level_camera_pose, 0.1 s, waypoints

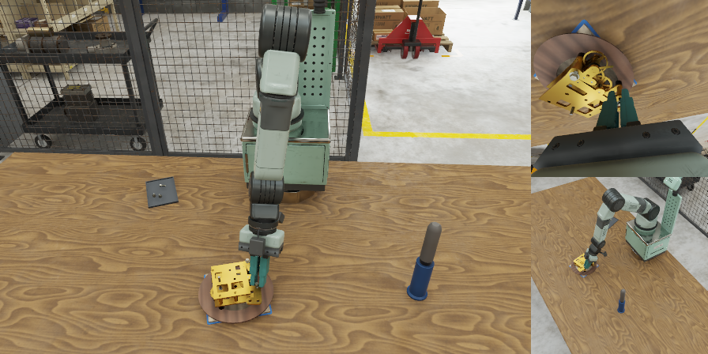R -40 740 646, -11 92 -38, 96 0 -27, 11. Camera 806, -2 57 82, 100 3 0
R490685412489592462596500473011

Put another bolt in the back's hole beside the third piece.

R490685412489592462596500473000
